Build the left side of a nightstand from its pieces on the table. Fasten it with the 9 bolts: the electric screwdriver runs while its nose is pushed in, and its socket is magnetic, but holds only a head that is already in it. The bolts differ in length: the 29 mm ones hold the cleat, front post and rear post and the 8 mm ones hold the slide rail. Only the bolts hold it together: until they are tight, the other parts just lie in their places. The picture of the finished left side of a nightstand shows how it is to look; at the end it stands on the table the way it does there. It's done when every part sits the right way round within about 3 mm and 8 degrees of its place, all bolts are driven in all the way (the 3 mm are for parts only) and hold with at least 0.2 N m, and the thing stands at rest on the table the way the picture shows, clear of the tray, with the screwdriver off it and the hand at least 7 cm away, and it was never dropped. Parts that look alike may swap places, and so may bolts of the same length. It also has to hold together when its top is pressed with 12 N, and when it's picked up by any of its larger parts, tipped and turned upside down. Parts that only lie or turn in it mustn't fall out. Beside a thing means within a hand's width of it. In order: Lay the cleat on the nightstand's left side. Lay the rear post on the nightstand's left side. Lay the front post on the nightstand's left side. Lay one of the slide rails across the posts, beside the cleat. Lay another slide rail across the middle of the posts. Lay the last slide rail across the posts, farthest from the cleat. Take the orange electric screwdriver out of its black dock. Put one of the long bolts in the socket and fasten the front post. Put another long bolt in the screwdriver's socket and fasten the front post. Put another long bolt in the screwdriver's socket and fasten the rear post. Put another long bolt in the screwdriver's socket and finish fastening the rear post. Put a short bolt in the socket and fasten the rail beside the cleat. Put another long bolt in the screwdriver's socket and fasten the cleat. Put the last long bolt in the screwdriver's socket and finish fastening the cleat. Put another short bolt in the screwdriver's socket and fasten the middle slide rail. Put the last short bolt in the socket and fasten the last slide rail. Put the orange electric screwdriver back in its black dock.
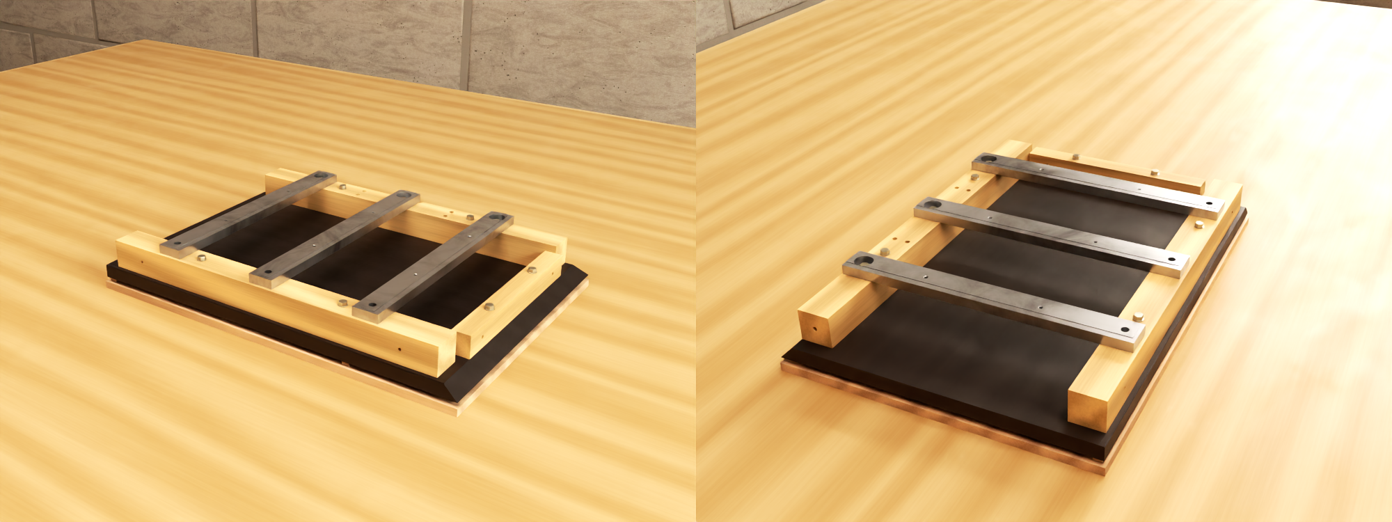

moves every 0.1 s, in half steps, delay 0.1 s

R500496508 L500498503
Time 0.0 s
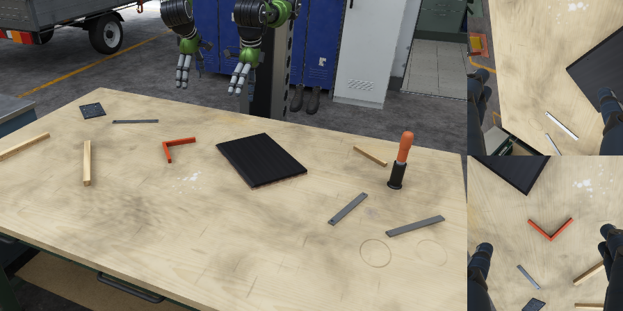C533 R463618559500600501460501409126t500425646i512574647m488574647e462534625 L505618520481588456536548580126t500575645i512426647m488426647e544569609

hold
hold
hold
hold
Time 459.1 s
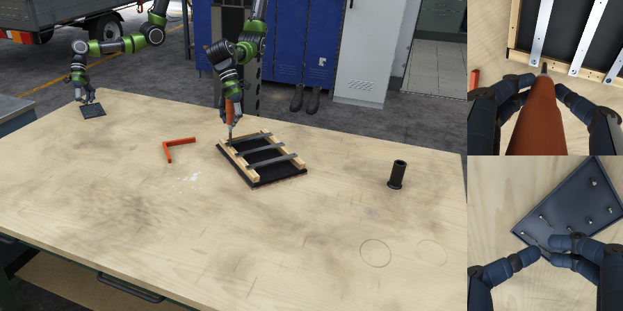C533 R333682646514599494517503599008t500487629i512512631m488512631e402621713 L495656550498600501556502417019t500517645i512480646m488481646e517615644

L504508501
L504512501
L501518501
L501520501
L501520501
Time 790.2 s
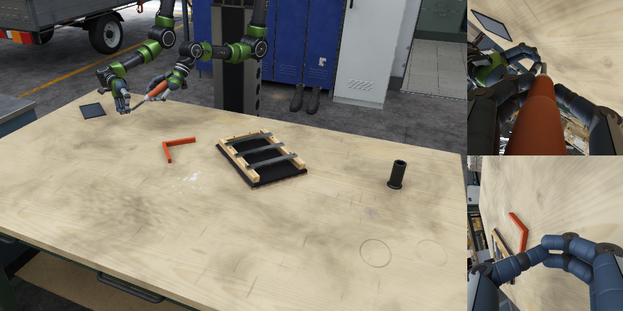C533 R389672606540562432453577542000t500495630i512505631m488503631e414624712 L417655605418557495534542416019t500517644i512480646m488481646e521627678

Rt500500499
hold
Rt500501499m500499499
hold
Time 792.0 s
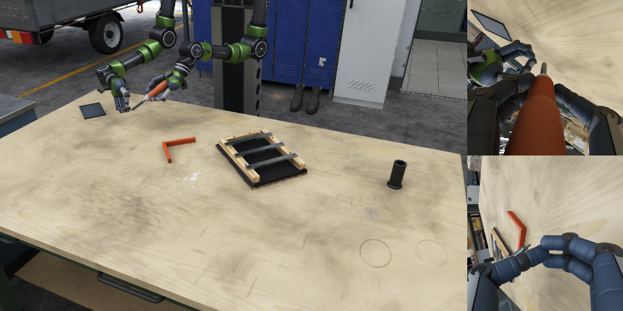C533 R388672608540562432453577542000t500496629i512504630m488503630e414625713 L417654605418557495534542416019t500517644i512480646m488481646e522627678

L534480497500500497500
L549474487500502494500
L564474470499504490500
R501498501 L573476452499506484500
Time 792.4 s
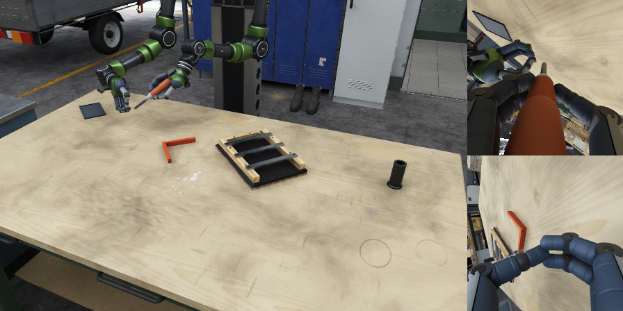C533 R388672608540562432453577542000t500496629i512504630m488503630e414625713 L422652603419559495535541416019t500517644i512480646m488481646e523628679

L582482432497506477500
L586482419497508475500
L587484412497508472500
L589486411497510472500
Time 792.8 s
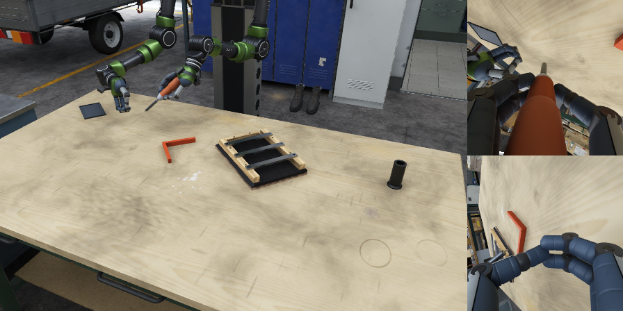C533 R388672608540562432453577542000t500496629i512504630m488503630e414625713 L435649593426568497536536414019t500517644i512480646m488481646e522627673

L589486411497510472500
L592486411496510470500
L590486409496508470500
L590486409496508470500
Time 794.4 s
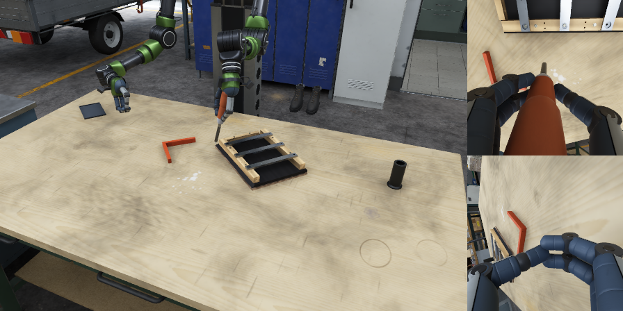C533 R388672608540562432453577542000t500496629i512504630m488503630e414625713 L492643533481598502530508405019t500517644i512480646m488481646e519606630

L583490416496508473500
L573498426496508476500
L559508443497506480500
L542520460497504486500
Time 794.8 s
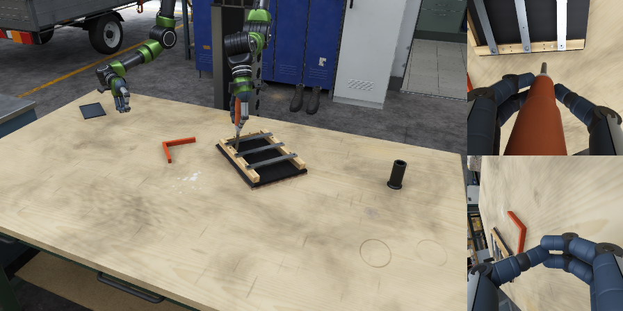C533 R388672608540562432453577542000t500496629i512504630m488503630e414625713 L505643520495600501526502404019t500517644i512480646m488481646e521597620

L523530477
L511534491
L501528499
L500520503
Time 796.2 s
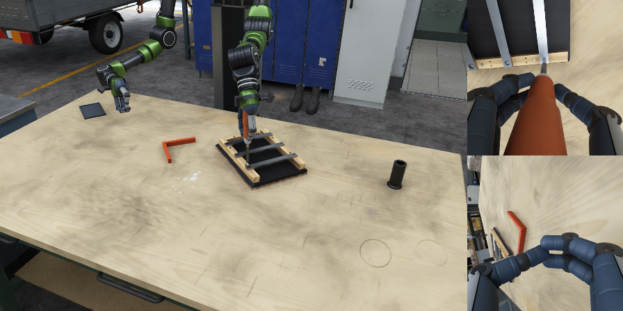C533 R388672608540562432453577542000t500496629i512504630m488503630e414625713 L509650516500600500525500403019t500517644i512480646m488481646e521595618

hold
hold
hold
hold
Lm500518493
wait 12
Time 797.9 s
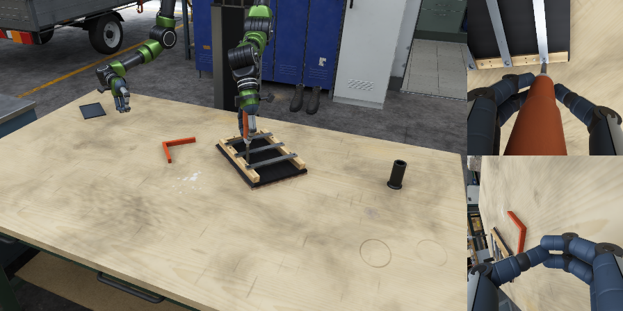C533 R388672608540562432453577542000t500496629i512504630m488503630e414625713 L509650516500600500525500403019t500517644i512480646m488481646e521595618

hold
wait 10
L503498503
L506500503
L509504506
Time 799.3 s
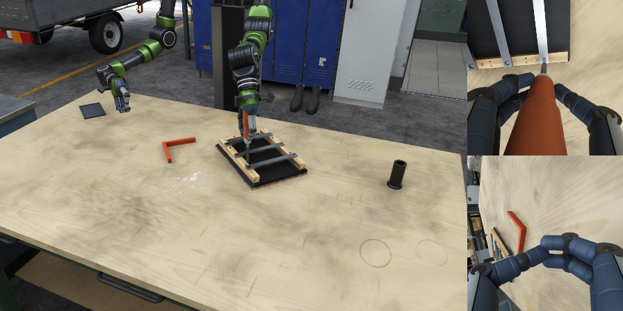C533 R388672608540562432453577542000t500496629i512504630m488503630e414625713 L509650516500600500525500403019t500517644i512480646m488481646e521595618

L509508506
L509510506
L506510506
L506510506
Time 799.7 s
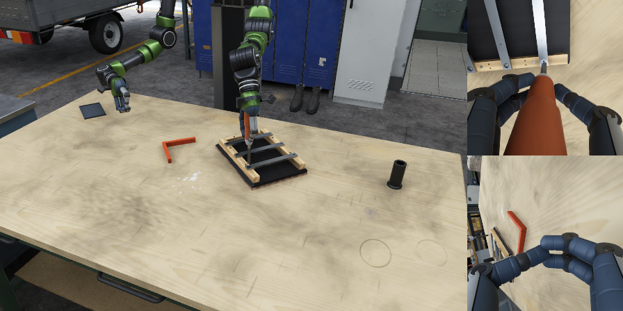C533 R388672608540562432453577542000t500496629i512504630m488503630e414625713 L510652516500600500525500403019t500517644i512480646m488481646e522596619

L503508506
L501506504
L499504504
L497504503
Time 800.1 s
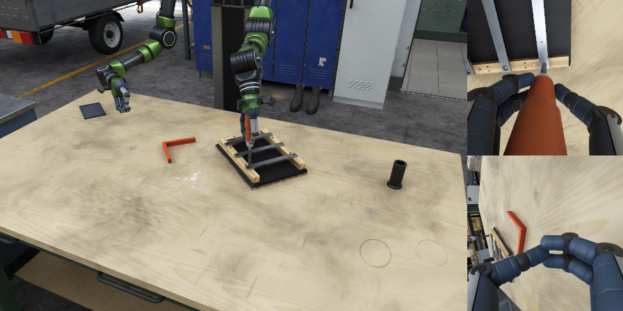C533 R388672608540562432453577542000t500496629i512504630m488503630e414625713 L511654516500600500525500403019t500517644i512480646m488481646e522596619

L497504503
L499504501
L500504503
L500496503
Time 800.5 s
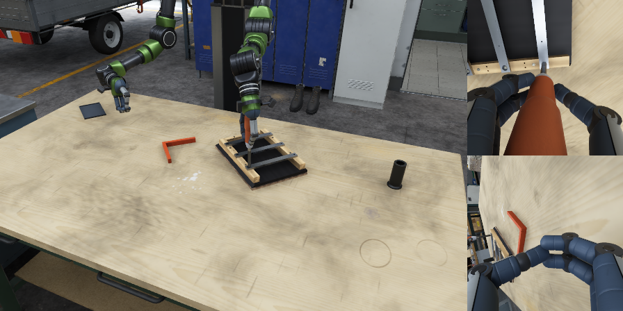C533 R388672608540562432453577542000t500496629i512504630m488503630e414625713 L511655516500600500525500403019t500516644i512480646m488481646e522596619

hold
hold
hold
hold
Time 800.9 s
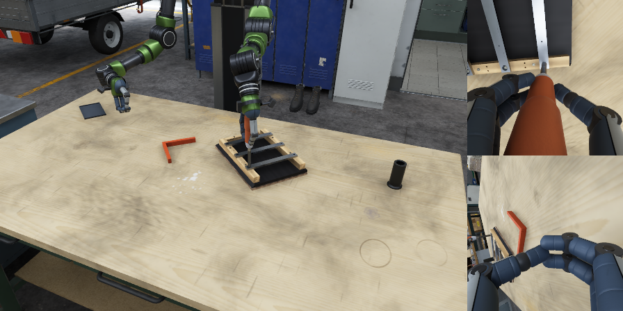C533 R388672608540562432453577542000t500496629i512504630m488503630e414625713 L510655516500600500525500403019t500516644i512480646m488481646e522596619

hold
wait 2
L500494503i500519492
L499492501
L499490501
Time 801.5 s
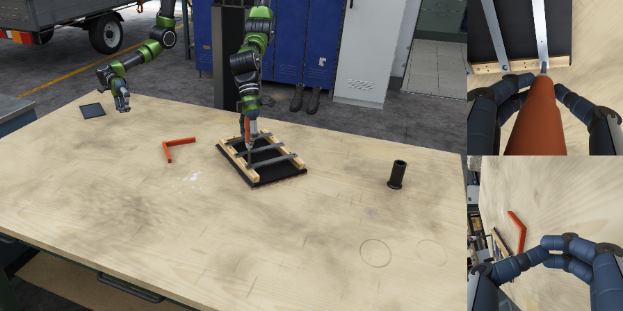C533 R388672608540562432453577542000t500496629i512504630m488503630e414625713 L510655516500600500525500403019t500517644i512480646m488481646e522596619

hold
L500496503
hold
L500502503
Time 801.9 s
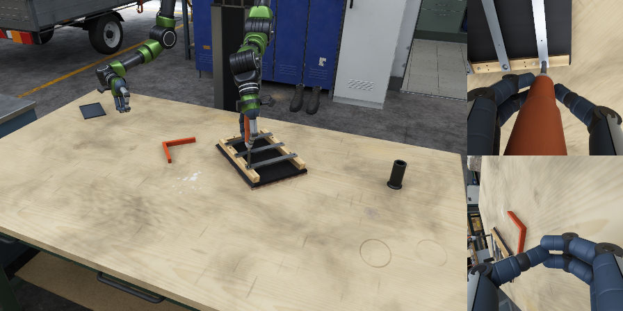C533 R388672608540562432453577542000t500496629i512504630m488503630e414625713 L510654516500600500525500403019t500517644i512480646m488481646e522596619

L500502503
L500502503
L501502504
L501504504
L500496503
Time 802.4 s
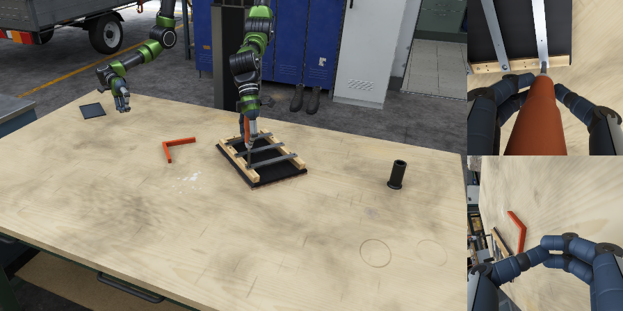C533 R388672608540562432453577542000t500496629i512504630m488503630e414625713 L510655516500600500525500403019t500517644i512480646m488481646e522596619

hold
hold
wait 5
L503492503
hold
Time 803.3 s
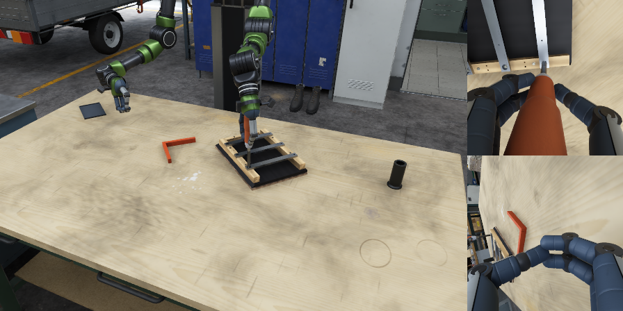C533 R388672608540562432453577542000t500496629i512504630m488503630e414625713 L510655516500600500525500403019t500517644i512480646m488481646e522596619

L501490504
L501494504
hold
L500500503
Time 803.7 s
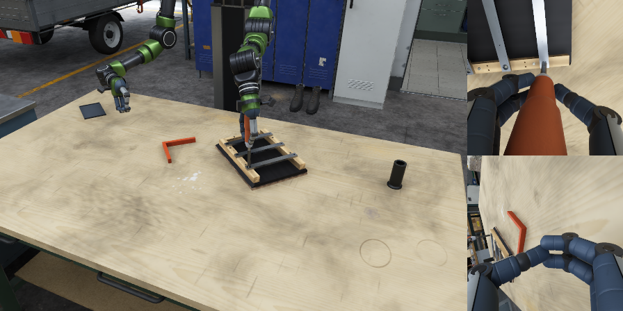C533 R388672608540562432453577542000t500496629i512504630m488503630e414625713 L510654516500600500525500403019t500517644i512480646m488481646e522596619

L500502503
L500502503
L500502503
L500502503
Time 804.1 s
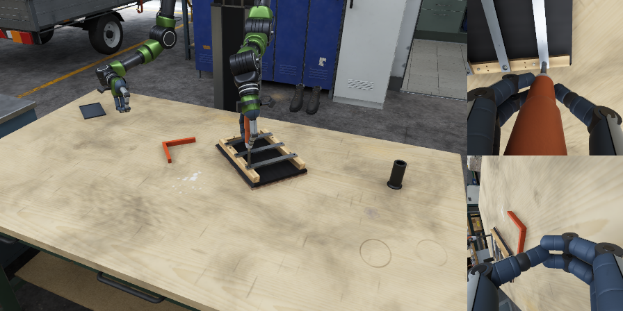C533 R388672608540562432453577542000t500496629i512504630m488503630e414625713 L510655516500600500525500403019t500517644i512480646m488481646e522596619

hold
L500500503
L500500503
L500502503i500519493
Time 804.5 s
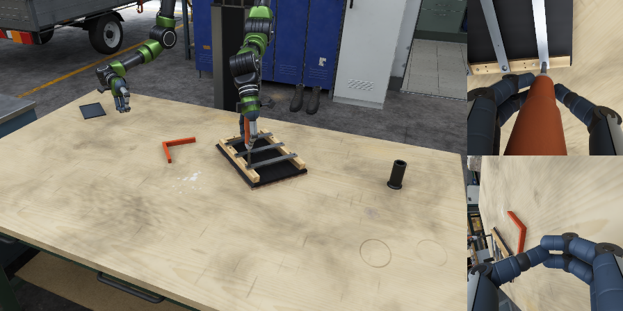C533 R388672608540562432453577542000t500496629i512504630m488503630e414625713 L510656516500600500525500403019t500517644i512480646m488481646e522596619

L500502503
L500504503
L500496503
hold
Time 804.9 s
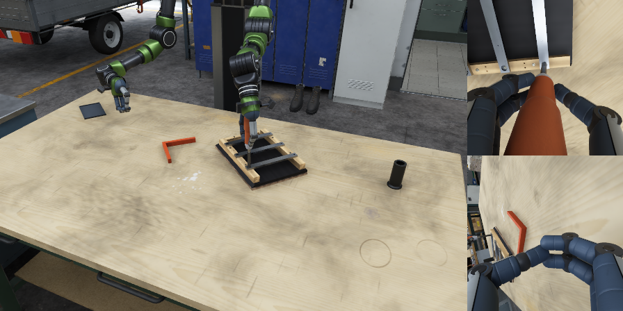C533 R388672608540562432453577542000t500496629i512504630m488503630e414625713 L510656516500600500525500403019t500517644i512480646m488481646e522596619

hold
hold
hold
hold
hold
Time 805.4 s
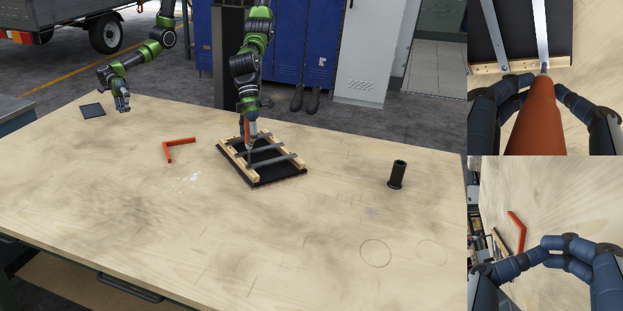C533 R388672608540562432453577542000t500496629i512504630m488503630e414625713 L510656516500600500525500403019t500517644i512480646m488481646e522596619

L500498503
L500502503
L500508503
L500514503
L501520504
L503520503
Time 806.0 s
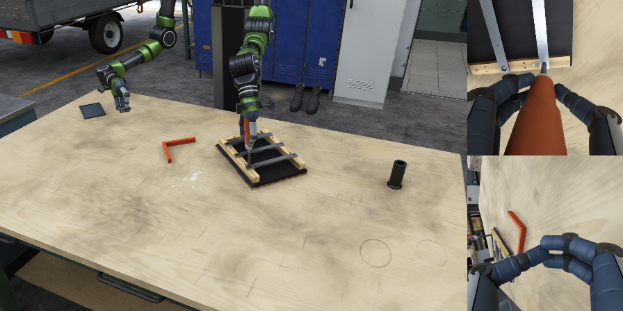C533 R388672608540562432453577542000t500496629i512504630m488503630e414625713 L510657516500600500525500403019t500516644i512480646m488481646e522596619

L503520503
L501522504
L501524504
L501526504
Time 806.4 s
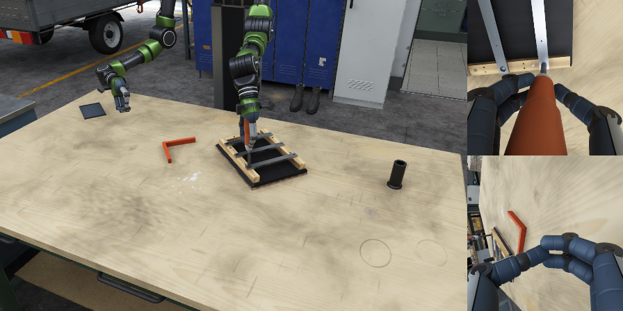C533 R388672608540561432453577542000t500496629i512504630m488503630e414625713 L510657516500600499525499403019t500516644i512480646m488481646e522595618

L501528504t500480490i500518493
hold
hold
L503528506t500480491
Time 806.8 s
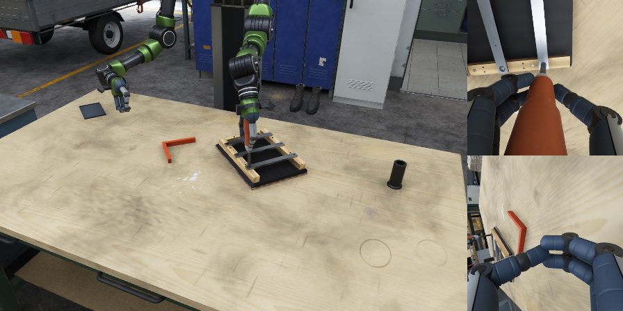C533 R388672608540561432453577542000t500496629i512504630m488503630e414625713 L510658516500600499525499403019t500516644i512479646m488481646e521594618

Li500519494
hold
hold
hold
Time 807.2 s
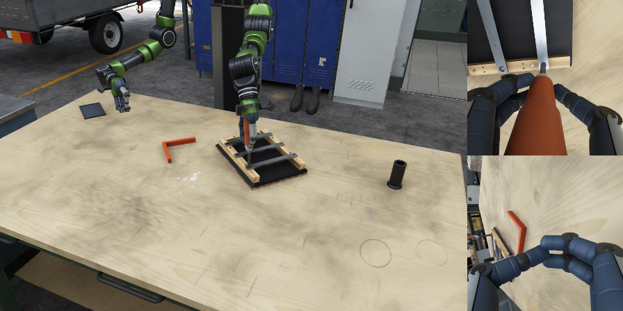C533 R388672608540561432453577542000t500496629i512504630m488503630e414625713 L510658516500600500525499403019t500516644i512479646m488481646e521594617

hold
hold
L501528507
hold
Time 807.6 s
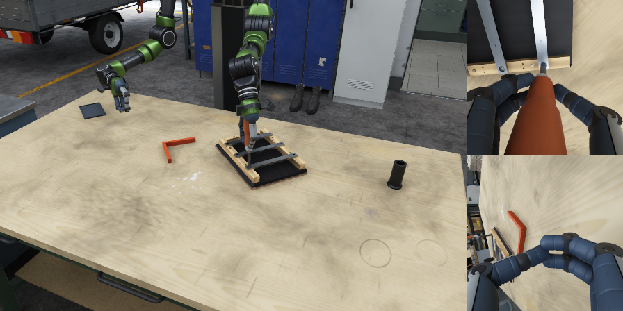C533 R388672608540561432453577542000t500496629i512504630m488503630e414625713 L510658516500600500525500403019t500516644i512479646m488481646e521594617

L501528507
hold
L503530506
hold
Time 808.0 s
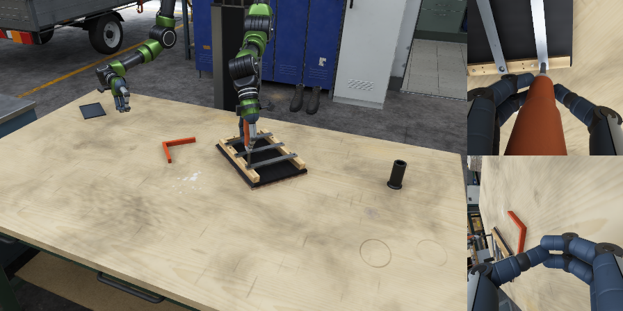C533 R388672608540561432453577542000t500496629i512504630m488503630e414625713 L510658516500600500525499403019t500516644i512479646m488481646e521594617

hold
hold
hold
hold
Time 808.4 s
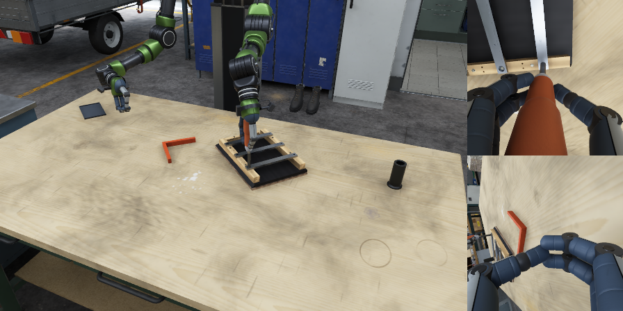C533 R388672608540561432453577542000t500496629i512504630m488503630e414625713 L510658516500600500525500403019t500516644i512479646m488481646e521594617

L501530507
hold
hold
hold
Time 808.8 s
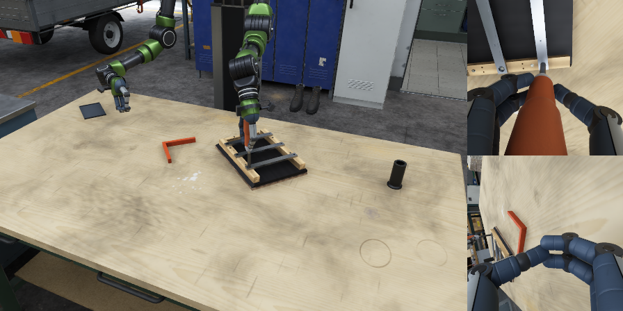C533 R388672608540561432453577542000t500496629i512504630m488503630e414625713 L510658516500600500525499403019t500516644i512479646m488481646e521594617

hold
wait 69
L503522508
L503504508
L503492508
